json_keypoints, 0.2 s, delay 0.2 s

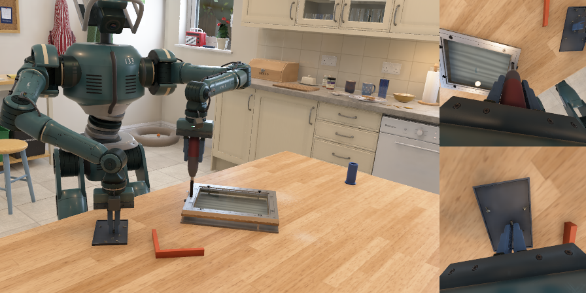R 508 -96 20, 1 0 -100, 23 97 0, 5. L 467 168 202, 0 0 -100, -55 -84 0, 35. Base. Camera 1623 -395 614, -84 47 -28, 47 88 7
{"right": {"points": [507.1, -95.7, 140.0, 504.8, -108.2, 20.0, 510.6, -83.4, 20.0]}, "left": {"points": [467.2, 167.8, 322.1, 452.2, 144.5, 202.1, 482.2, 190.7, 202.0]}, "base": [0.0, 0.0, 0.000]}

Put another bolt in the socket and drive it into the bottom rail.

{"right": {"points": [505.8, -95.1, 134.5, 503.5, -108.7, 14.5, 509.8, -81.7, 14.5]}, "left": {"points": [467.1, 167.8, 323.3, 461.3, 158.9, 203.3, 472.6, 176.3, 203.2]}, "base": [0.1, -0.3, 0.000]}
